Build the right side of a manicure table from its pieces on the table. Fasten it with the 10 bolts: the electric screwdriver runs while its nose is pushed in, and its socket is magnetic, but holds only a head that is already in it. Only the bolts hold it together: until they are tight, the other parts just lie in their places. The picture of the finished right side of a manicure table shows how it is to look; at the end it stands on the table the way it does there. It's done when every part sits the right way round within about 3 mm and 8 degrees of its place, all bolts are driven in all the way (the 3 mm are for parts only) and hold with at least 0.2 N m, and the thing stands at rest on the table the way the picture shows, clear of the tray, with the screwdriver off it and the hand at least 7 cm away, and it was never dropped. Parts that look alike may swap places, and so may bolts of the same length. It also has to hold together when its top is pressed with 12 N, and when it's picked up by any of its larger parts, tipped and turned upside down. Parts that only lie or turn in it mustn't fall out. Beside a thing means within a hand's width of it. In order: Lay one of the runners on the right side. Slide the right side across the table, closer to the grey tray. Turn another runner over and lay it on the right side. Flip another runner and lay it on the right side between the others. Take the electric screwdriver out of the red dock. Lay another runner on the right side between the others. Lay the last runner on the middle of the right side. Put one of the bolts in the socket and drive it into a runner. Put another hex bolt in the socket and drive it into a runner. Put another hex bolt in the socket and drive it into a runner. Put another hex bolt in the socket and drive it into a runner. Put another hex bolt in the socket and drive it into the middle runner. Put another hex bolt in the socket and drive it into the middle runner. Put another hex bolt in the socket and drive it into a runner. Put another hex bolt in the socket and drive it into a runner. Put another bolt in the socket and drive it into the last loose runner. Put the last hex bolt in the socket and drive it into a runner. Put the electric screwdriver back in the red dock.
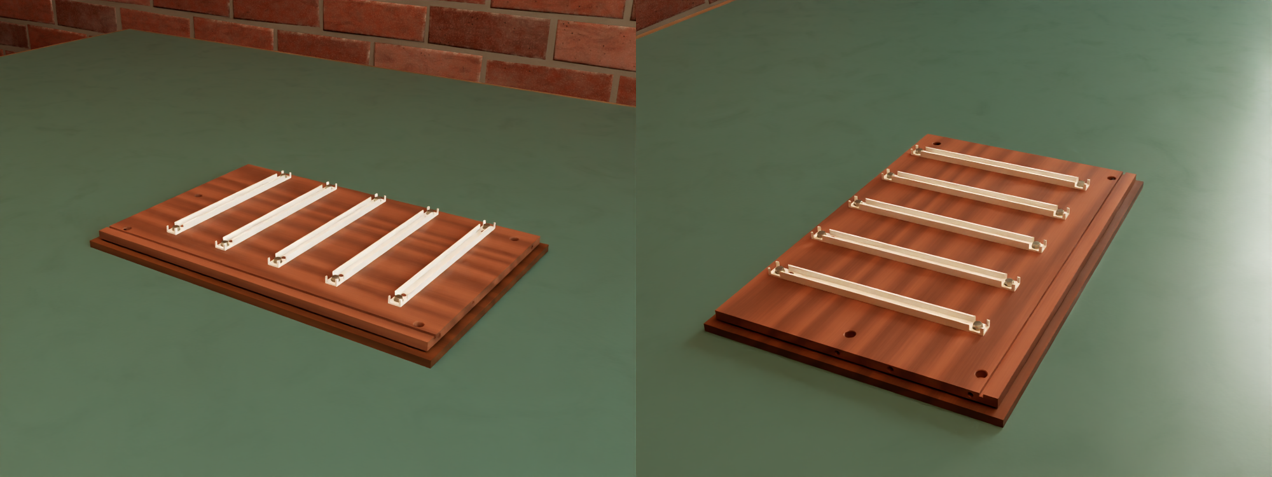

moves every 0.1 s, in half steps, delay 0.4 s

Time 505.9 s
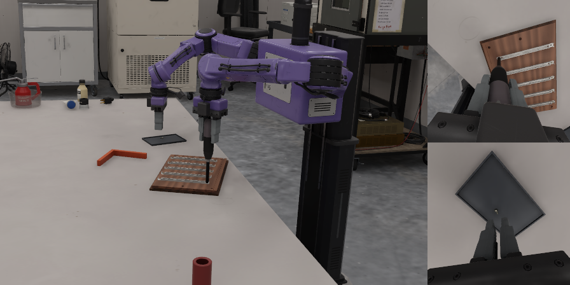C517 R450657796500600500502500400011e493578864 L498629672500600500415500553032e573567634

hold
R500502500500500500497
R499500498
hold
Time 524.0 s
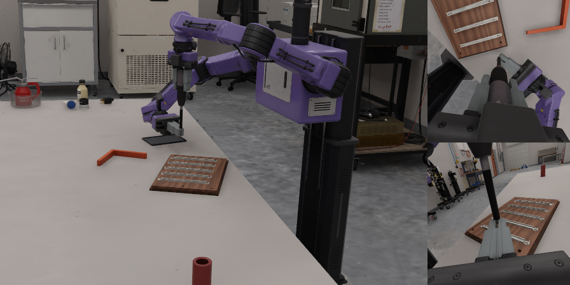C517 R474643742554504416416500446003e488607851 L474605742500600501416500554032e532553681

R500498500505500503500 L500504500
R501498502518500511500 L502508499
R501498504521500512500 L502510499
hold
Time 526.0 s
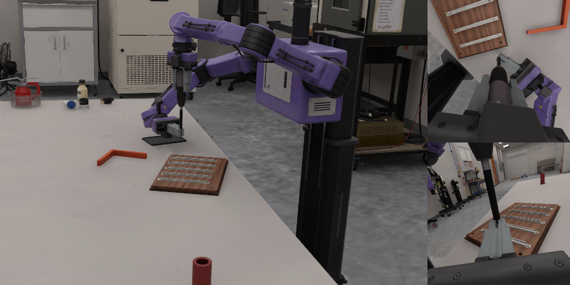C517 R474643742554501416416500446002e488608851 L474605742500600501416500554032e532553681

hold
hold
hold
hold
hold
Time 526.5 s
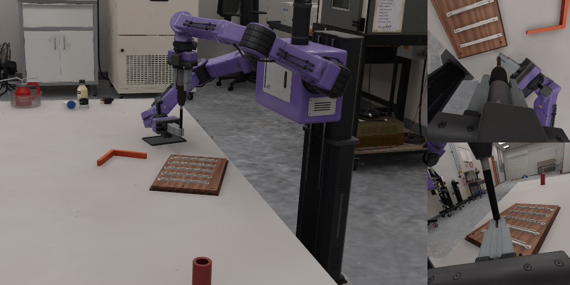C517 R474643742554500416416500446002e488608851 L474605742499600500416499554032e532553681

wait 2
R500500500500500500514
R500500500500500500507 L502498499
hold
R502500499500500500497 L500496500
hold
R503500501 L500496500
R498502507 L503496495
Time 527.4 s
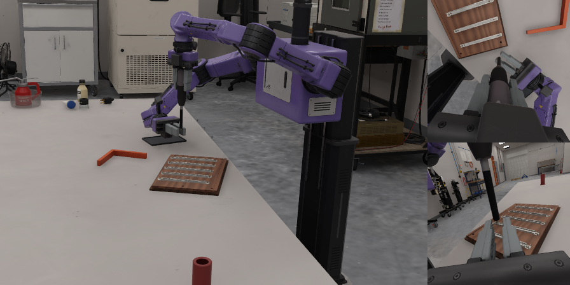C517 R474643742554500416416500446009e488608851 L474605742500600500416499554032e532553681

R490504520500500500497 L507492487
R483506520503500503500 L508492472
R480510510508500506500 L504496453
R487516477516500512500 L497504430
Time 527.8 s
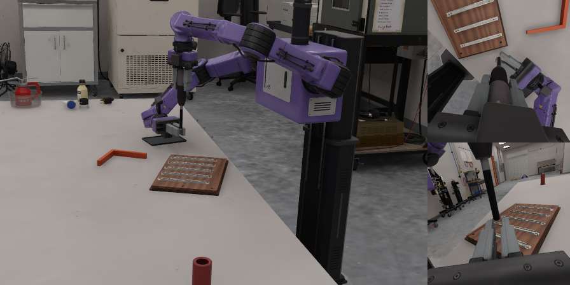C517 R474643742554500416416500446013e488608851 L474605742500600500416500554032e532553681

R497524436526500515500e478494463 L486514408
R505528402534500521500 L478520390
R512530383539500524500 L474526378
R512532377542500527500 L471528373
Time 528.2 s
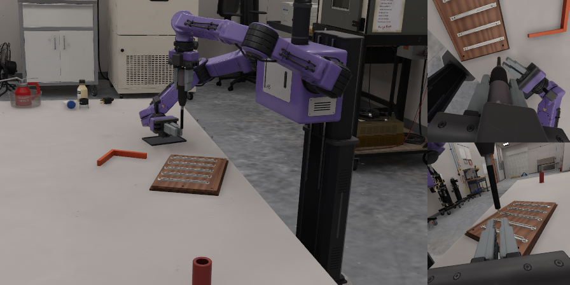C517 R471644744553505416416500446010e488607851 L475604736499600500416499554032e534553675

R510534377544500526500e456464399 L468528372e523526447
R507538387539502525500 L466528372
R504542406532502521500 L466528372
R504544432524502516500 L464530373
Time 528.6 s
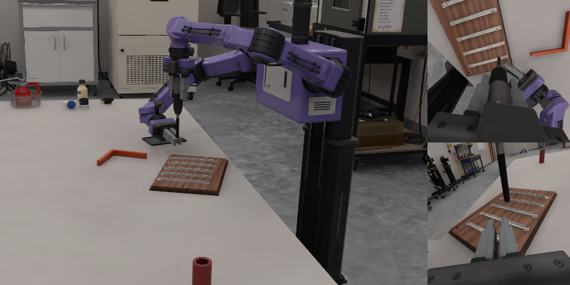C517 R473650726552528420416500446010e482604839 L471609716500600501416499554032e538555665

R502540460514502510500 L466532377
R502530480508502506500 L470534390
R501518496 L474534412
R502508499 L483532438
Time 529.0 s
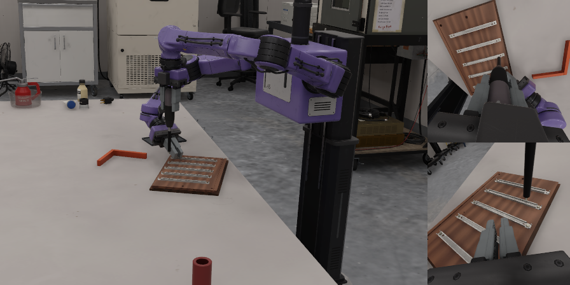C517 R474656709547550427416500446010e477600822 L465614694500600501416499554032e541559658

L491528463
L495522483
L498514494
L499506498
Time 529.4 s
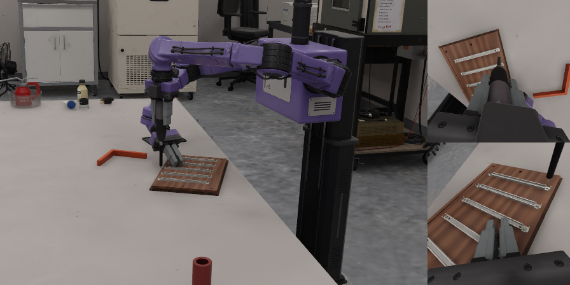C517 R474660707545553428416500446010e476599819 L461620678500600501416500554032e542563656

hold
L502498499
hold
hold
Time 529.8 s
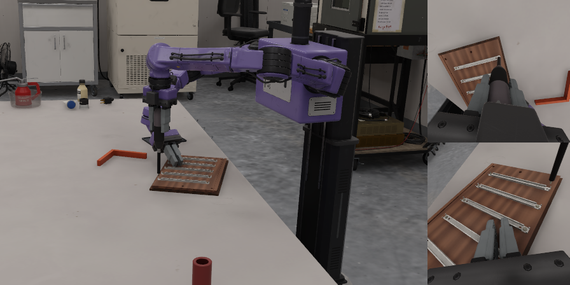C517 R474660706545553428415500447010e476600819 L460623675500600500416500554032e542565655

hold
hold
hold
hold
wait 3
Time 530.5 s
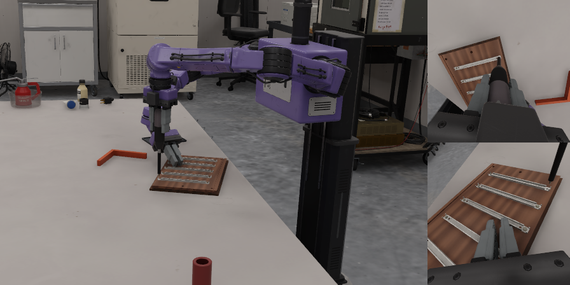C517 R474660707545553428415500447010e476600819 L461623675500600500416500554032e542565655

L500502500
L501504502
L501508504
L502510506
L501510504
L501510502
L500510500
L500508500
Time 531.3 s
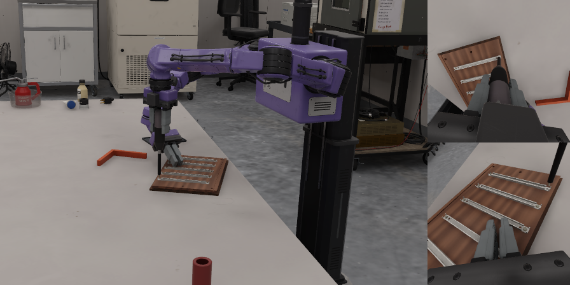C517 R474660707545553428415500447010e476600819 L461625676500600500416500554032e542565655

L500506500
hold
hold
hold
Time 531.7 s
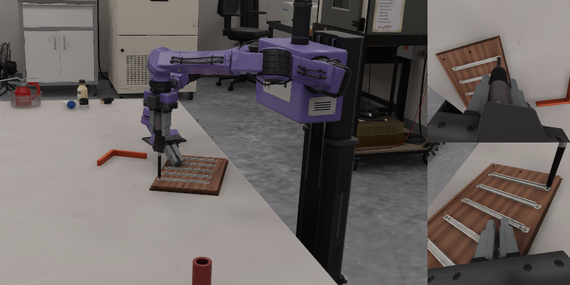C517 R474660707545553428415500447010e476600819 L461626676499600500416499554032e542566654

hold
hold
hold
L498502501
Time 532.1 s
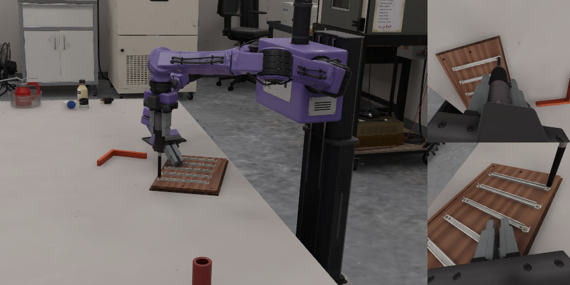C517 R474660707545553428415500447010e476600819 L461626676499600500416499554032e542566654

L498496501
L500494500
L500492500
L502494499
L502498499
L500502500
L500504500
L498506501
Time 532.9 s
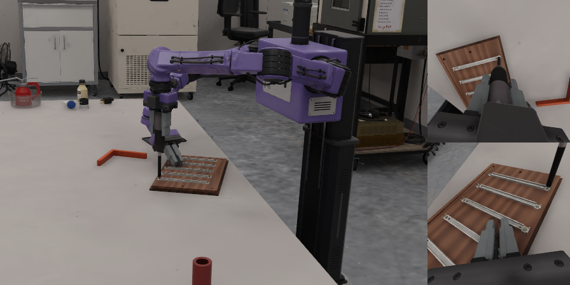C517 R474660706545553428415500447010e476600819 L461626676500600500416500554032e542566654

hold
L500502500
hold
hold
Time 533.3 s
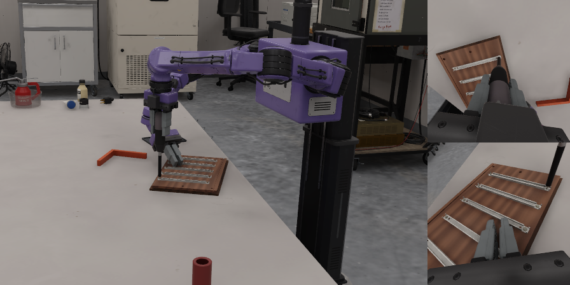C517 R474660707545553428415500447010e476600819 L461626676500600500416500554032e542566654

hold
hold
hold
hold
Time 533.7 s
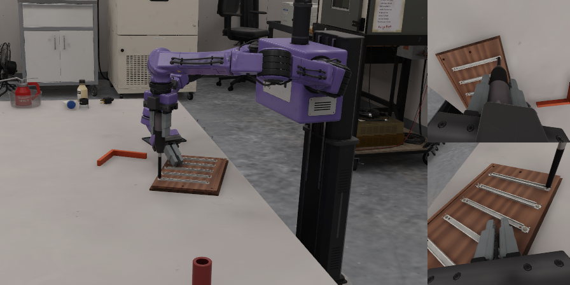C517 R474660707545553428415500447010e476600819 L461627676500600500416500554032e542566654

hold
L500502500
L502504499
L502508499
L500512500
L500514500
L500518500
L500516500
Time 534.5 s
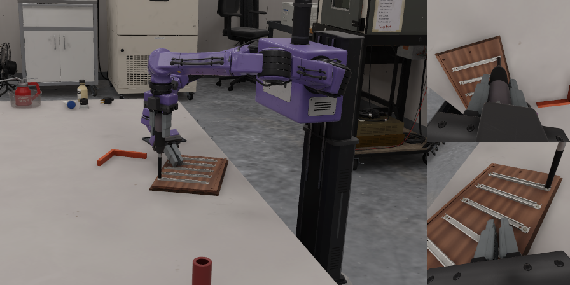C517 R474660707545553428415500447010e476600819 L461627676499600500416499554032e542566654

hold
L499514498
hold
L499512498
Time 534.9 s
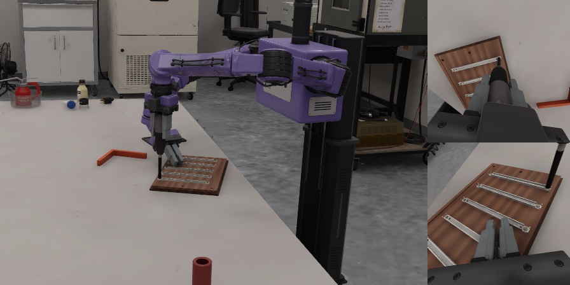C517 R474660707545553428415500447010e476600819 L461628676499600500416499554032e542567654

hold
hold
hold
hold
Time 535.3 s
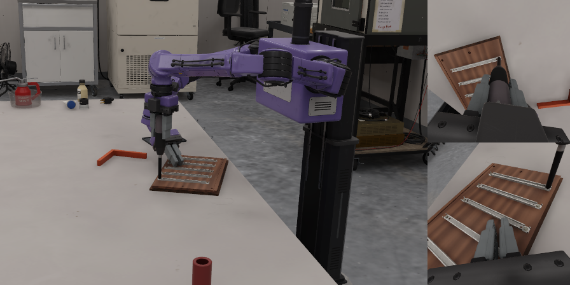C517 R474660707545553428415500447010e476600819 L461628676499600500416499554032e542567654

hold
hold
hold
hold
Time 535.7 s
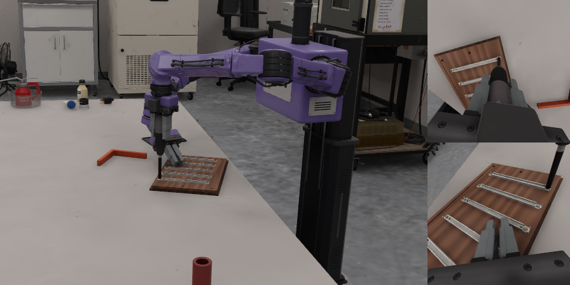C517 R474660707545553428415500447010e476600819 L461629676499600500416499554032e542567654

hold
hold
hold
hold
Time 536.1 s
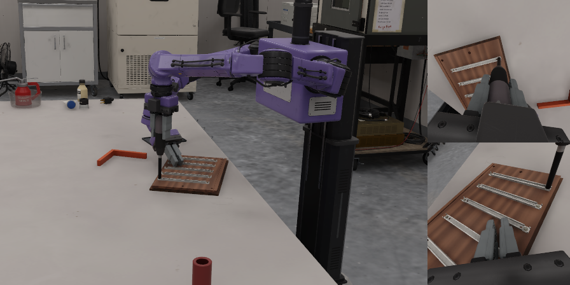C517 R474660707545553428415500447010e476600819 L461629676499600500416499554032e542567654

hold
hold
hold
hold
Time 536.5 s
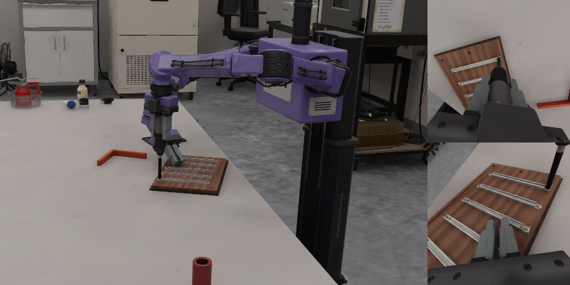C517 R474660707545553428415500447010e476600819 L461629676499600500416499554032e542567654

hold
hold
hold
hold
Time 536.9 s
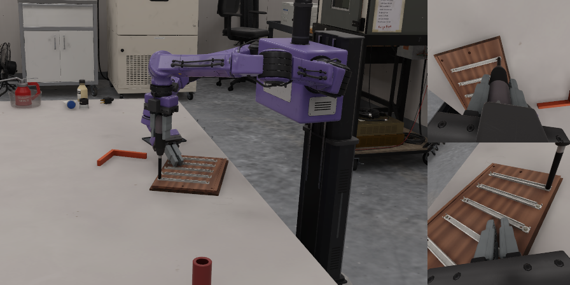C517 R474660707545553428415500447010e476600819 L461629676499600500416499554032e542567654

hold
hold
hold
hold
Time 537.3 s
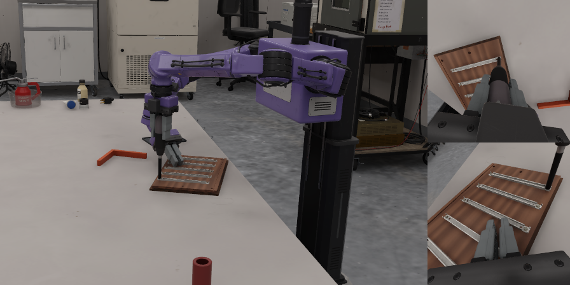C517 R474660707545553428415500447010e476600819 L461629676499600500416499554032e542567654

hold
hold
hold
hold
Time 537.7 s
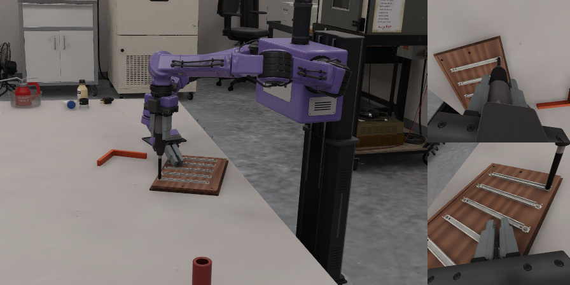C517 R474660707545553428415500447010e476600819 L461629676499600500416499553032e542567654

hold
hold
hold
hold
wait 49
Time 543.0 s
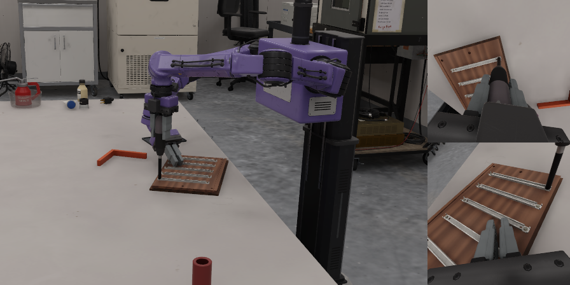C517 R474660707545553428415500447010e476600819 L461629676499600500416499554032e542567654

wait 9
L500506500499498498500
L498502501499496498500
L497496499499494498500
L497492499502494499500
L497488499
L500482500
L500466500500498500500
R501504502 L502450499
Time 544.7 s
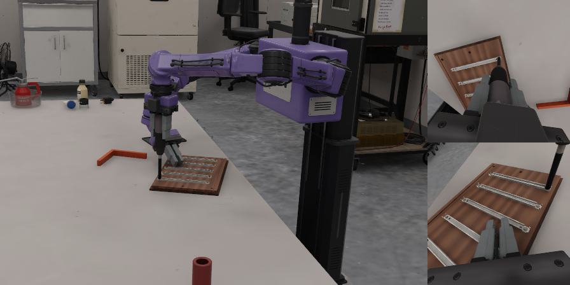C517 R474660707545553428415500447010e476600819 L461628676500600500415500552032e542567654

R501496502 L502432499
R501480502 L501412497
R502458508500500500511 L499398498
R503432518e497466530 L500388500
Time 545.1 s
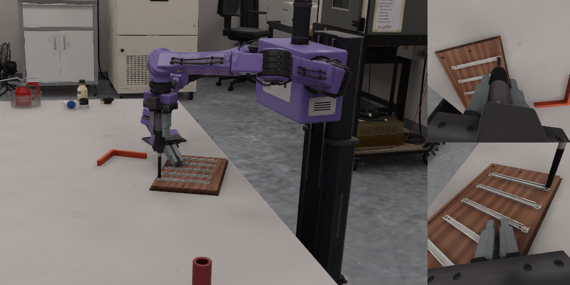C517 R474660706545553428415500447010e476600819 L461625676500600500414499551032e542565655

R503416535500498500520 L499392503
R500402552 L499410504
R498404561500500500515 L501436502
R498414561
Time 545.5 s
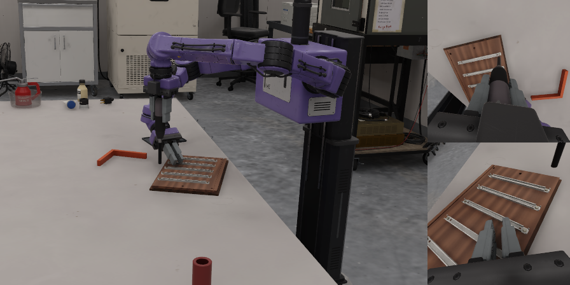C517 R474656707545553428415500447021e476596821 L461611675500600500414500550032e543557657

R499434551500500500503e511470555
R500458534 L500496500
R500478521
hold
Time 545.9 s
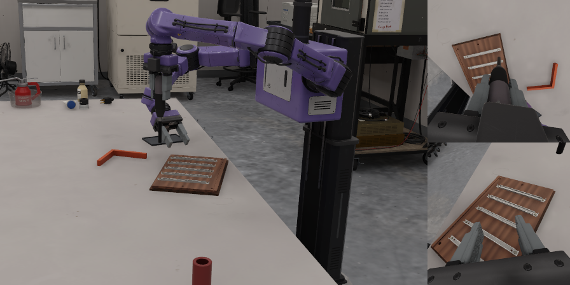C517 R474640715545553428415500447056e477587832 L461596676500600500414500551032e543551661

R501496504
hold
hold
hold
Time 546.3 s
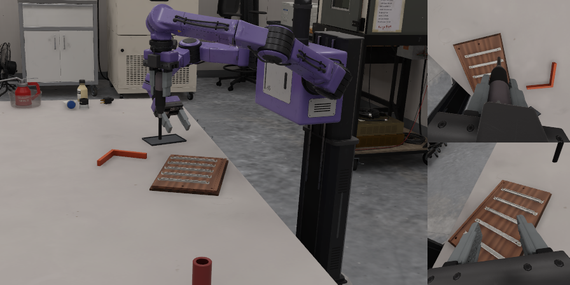C517 R473633721545553428415500447059e478584837 L461595676500600500414500551032e543552662

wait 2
R501500502 L501498502 B499500497
R498500507 L496498508500502500500 B499500491
R497500516500504500500 L491496518500504500500 B498500484
R491500526500506500500 L484496530498506501500 B496500477
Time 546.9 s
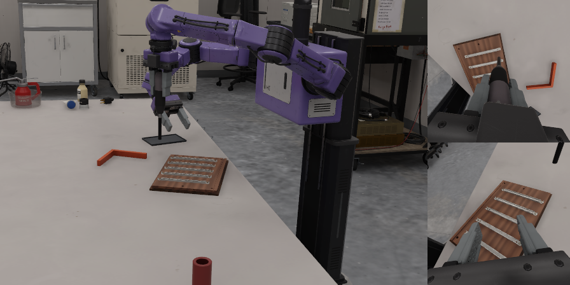C517 R474633721545553428415500447059e478584837 L461596676500600500414500551032e543552662

R491500532500508500500 L480496536498508501500 B495500470
R492498534500508500500 L481496539498508501500 B494500464
R494498533500508500500 L482496537500508500500 B493500458
R494498529500506500500 L484498536500506500500 B492500453
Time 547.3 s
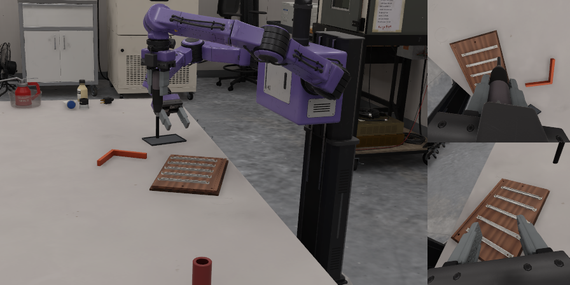C517 R472633728541554426413500451059e482584844 L457596683500600500417500555032e538553666

R496498528500506500500 L488498535501506502500 B491500447
R499498530500506500500 L489498537501506502500 B490501442
R499500530500506500500 L490498535501508502500 B490501437
R501500529498506501500 L494496533500508500500 B489501432
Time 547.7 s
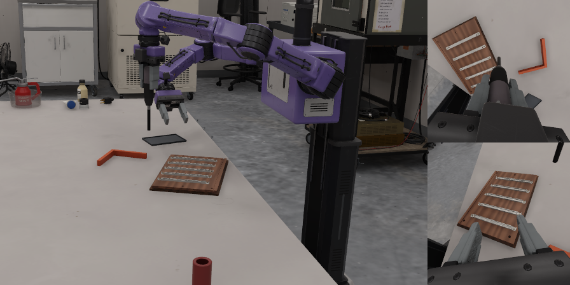C517 R470633748528554420406500466059e498584861 L448596707500600500427500568032e526553680

R501500525500506500500 L495498531 B488501429
R503498522500506500500 L498498528500504500500 B487501425
R506498519 L502496527500504500500 B487501422
R508498518500504500500 L503496524501506502500 B487501418
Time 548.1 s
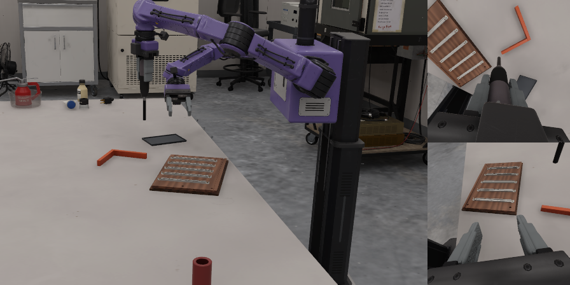C517 R473633776511553416401500487059e524583881 L442596740500600500444500583032e515554699

R507500517500504500500e518508511 L503496522 B486501416
R507500515500504500500 L502498520500504500500 B486501414
R507500510 L504496513500502500500 B486501413
R506498506500502500500 L505496511 B486501412
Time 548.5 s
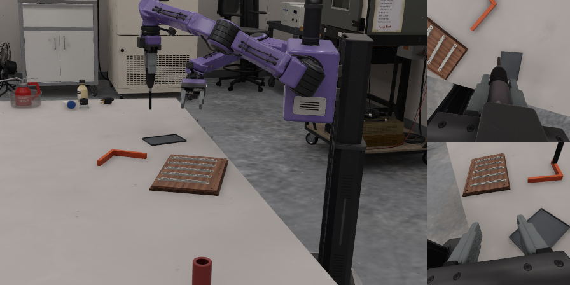C517 R485633806489553416401500513059e560583895 L446596780500600500467500594032e507555724

L504498507501502502500 B485501412
R503498501 L503498503 B485501412
B485501412
B486501413
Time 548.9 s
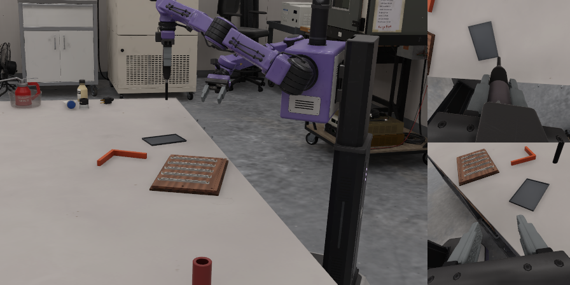C517 R506633834467553422408500539059e602584900 L461596819500600500493500600032e507556750

R499500498 L499498496 B486501415
R496500495 L496498493500498500500 B486501418
R493500492500498500500 L492496488 B487501420
R491498490 L490496487 B488501423
